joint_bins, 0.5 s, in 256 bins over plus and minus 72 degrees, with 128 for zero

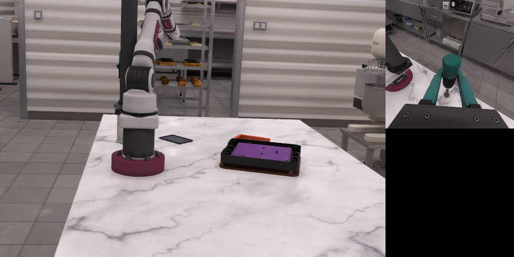R joints -75 33 85 -9 133 -7, -66 337 291, -75 -40 -53, -47 88 0, 34. Camera -8 -1574 498, 11 97 -22, 99 -10 5

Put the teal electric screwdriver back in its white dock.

128 139 136 141 104 131 64
